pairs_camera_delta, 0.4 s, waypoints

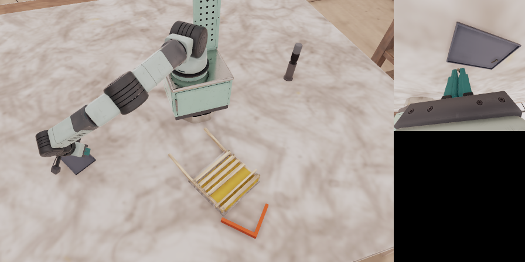R -445 81 1158, 15 18 97, -97 -17 18, 6. Camera 1010, 0 -62 -78

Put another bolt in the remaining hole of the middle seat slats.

position x=+55 y=+13 z=-29 rotation rx=-7.5 ry=-8.7 rz=-22.0 grip=-1
